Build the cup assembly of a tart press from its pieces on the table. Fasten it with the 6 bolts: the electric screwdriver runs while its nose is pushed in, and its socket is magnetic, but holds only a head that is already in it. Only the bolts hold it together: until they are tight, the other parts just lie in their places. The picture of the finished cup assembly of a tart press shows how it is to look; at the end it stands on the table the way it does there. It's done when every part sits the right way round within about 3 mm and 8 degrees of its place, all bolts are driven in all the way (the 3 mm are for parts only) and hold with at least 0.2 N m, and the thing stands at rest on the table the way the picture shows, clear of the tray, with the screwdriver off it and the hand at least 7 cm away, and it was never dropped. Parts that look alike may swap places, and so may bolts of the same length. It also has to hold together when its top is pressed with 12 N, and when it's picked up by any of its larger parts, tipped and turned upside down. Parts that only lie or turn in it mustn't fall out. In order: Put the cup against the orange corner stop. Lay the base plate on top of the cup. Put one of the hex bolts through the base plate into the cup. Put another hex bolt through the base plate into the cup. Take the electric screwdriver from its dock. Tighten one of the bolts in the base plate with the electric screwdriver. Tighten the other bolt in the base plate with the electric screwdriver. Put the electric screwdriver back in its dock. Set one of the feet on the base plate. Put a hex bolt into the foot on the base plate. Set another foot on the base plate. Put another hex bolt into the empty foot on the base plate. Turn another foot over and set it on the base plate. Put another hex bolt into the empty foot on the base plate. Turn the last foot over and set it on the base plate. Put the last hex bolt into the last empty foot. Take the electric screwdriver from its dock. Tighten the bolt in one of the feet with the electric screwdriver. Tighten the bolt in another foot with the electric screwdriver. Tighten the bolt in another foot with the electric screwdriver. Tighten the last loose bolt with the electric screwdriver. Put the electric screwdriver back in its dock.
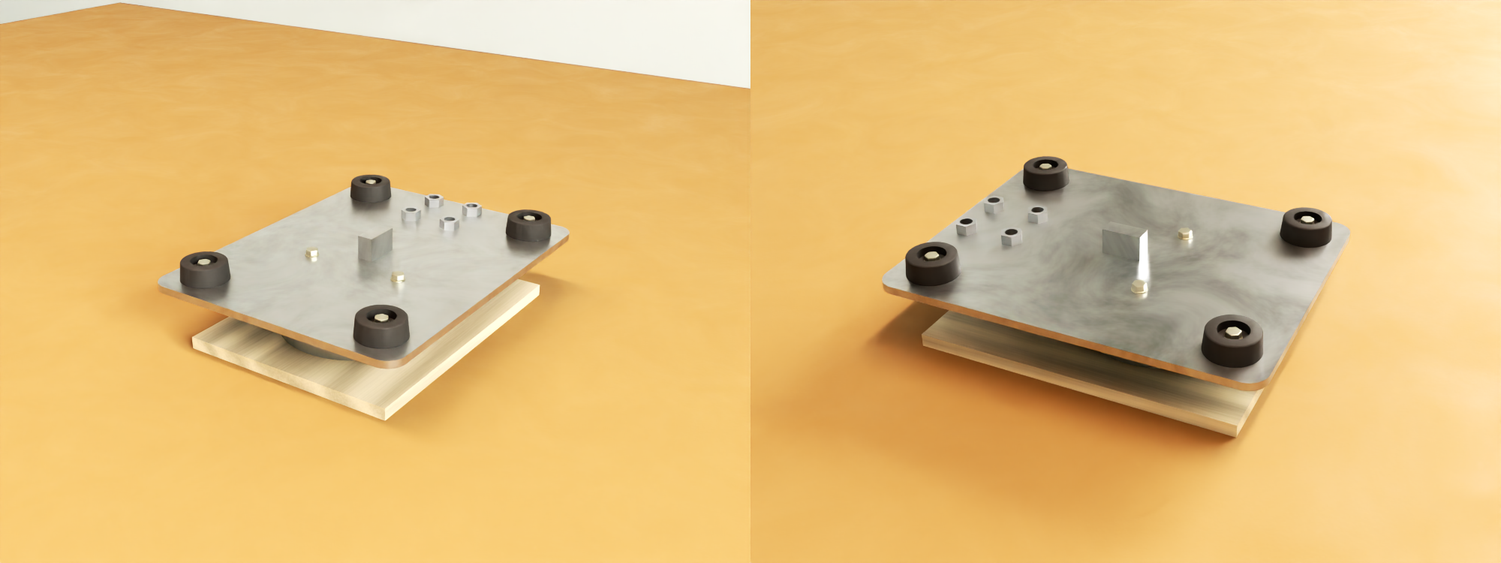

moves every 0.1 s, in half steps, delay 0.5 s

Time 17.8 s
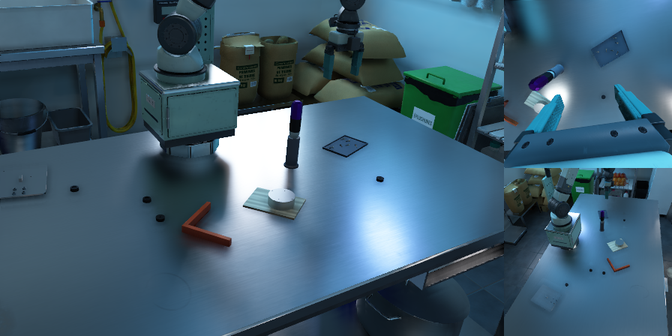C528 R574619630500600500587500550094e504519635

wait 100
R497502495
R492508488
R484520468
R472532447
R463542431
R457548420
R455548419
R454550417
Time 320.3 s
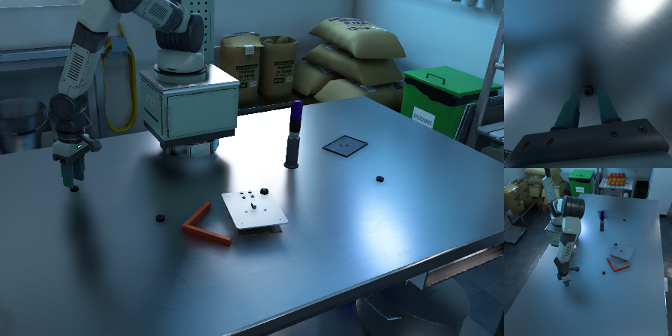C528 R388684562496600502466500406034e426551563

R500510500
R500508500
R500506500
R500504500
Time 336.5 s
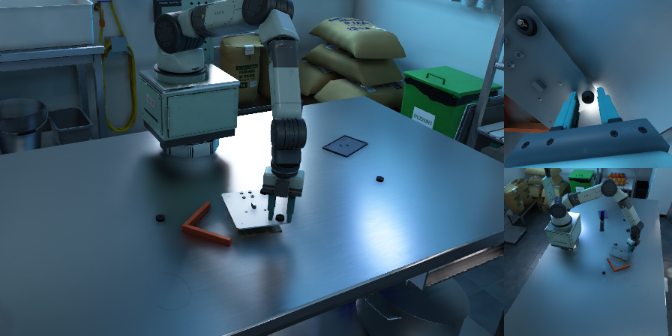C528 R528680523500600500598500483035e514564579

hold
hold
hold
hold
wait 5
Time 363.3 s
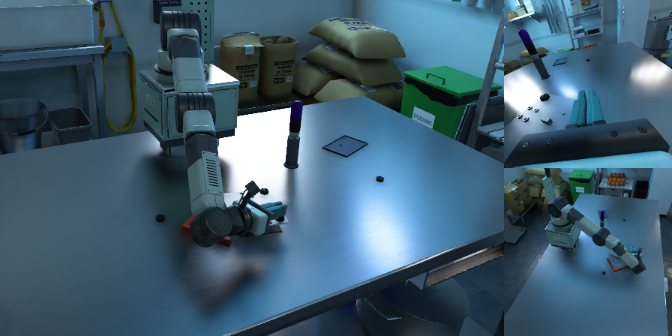C528 R529673524572518568569500427006e471626556

hold
R498500500
Re501490496
hold
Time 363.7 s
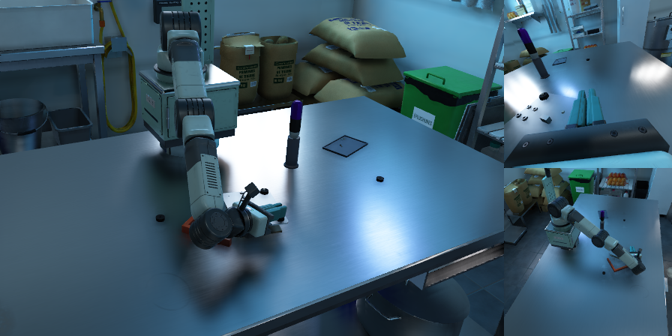C528 R529674524572518567568500427006e471630557

hold
hold
hold
hold
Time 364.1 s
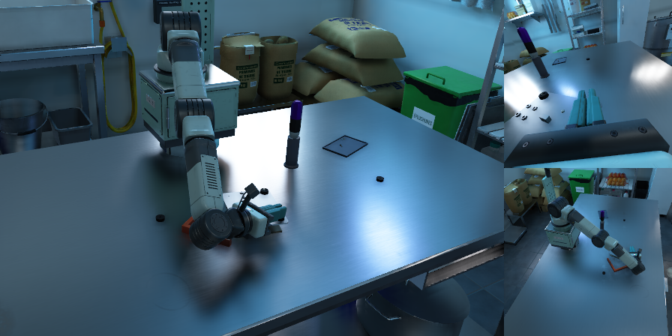C528 R529674524572518567569500427006e471630557

hold
hold
hold
hold
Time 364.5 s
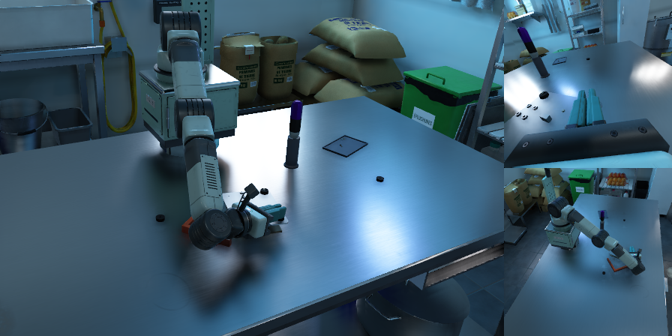C528 R529674524572518567569500427006e471629557

hold
R502500500
R502500498e498516508
R502500498e498524510
hold
hold
R500500500500500500515
R500500500500500500512
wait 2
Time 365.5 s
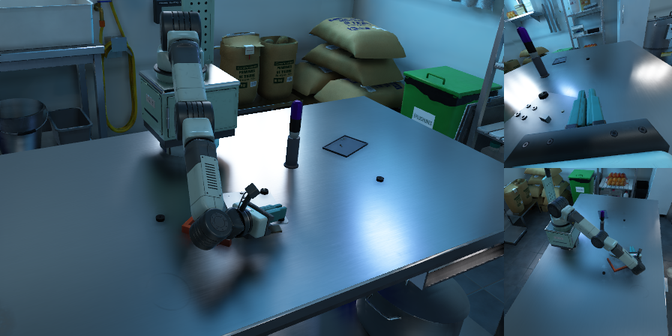C528 R529674524572518567568500427006e470632558

hold
hold
hold
hold
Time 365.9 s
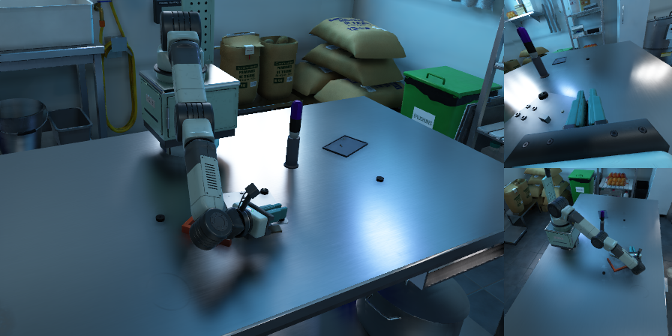C528 R529674524572518567568500427017e470632558

hold
hold
hold
hold
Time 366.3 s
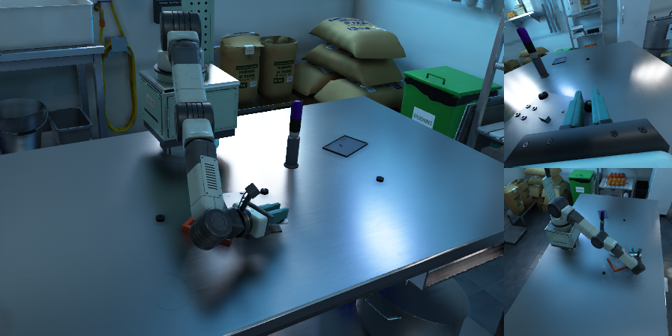C528 R529674524572518567568500427018e470632558

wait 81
R500498498
R503492496e502478490
R501482496e506446479
R500468498
R495464497498500502500
R485476493495502505500
R471494490492504511500
R460504486484506517500
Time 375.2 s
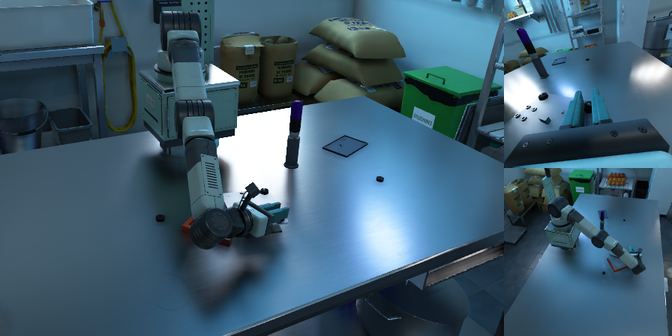C528 R529673524572518567568500427018e471630557

R451506482479508524500
R450506484478508528500
R450506486476508528500e496410499
R453506488476506528500
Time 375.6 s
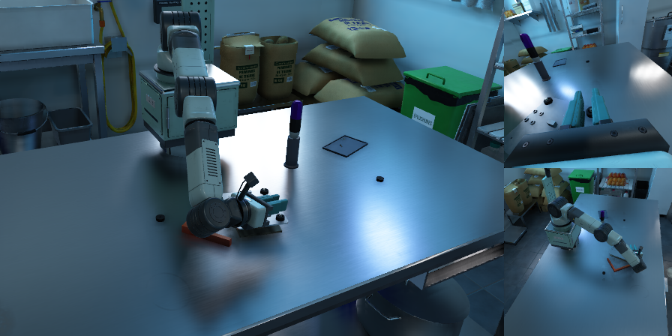C528 R527668523572521566567500426018e472613552

R457506491477506530500
R459506491477506532500
R461504492479506530526
R464504495479506530500
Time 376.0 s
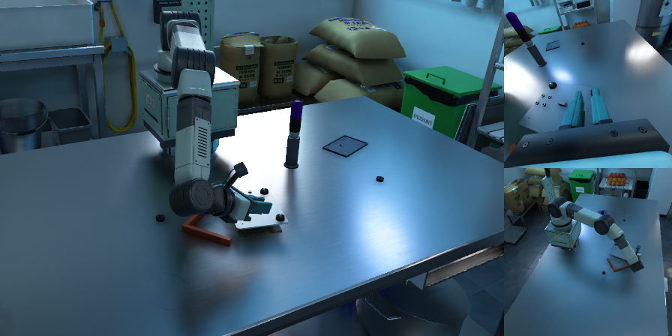C528 R517669519570543557563500422018e470595550

R464504497477506530500
R464506497479506530500
R464506497479506530500
R465504499479504530500
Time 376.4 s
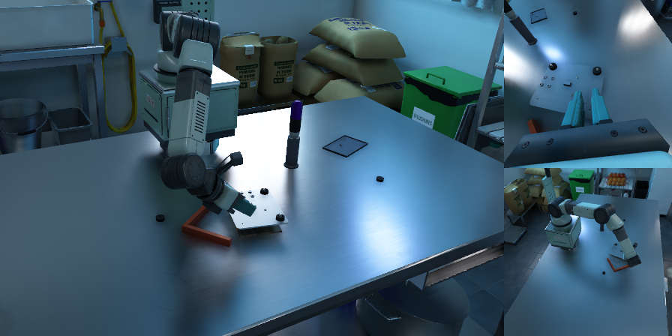C528 R507670517561566544559500419018e472578552

R465504501481506533500
R463506501481506533500
R463506501481506531500
R463504501481506533500
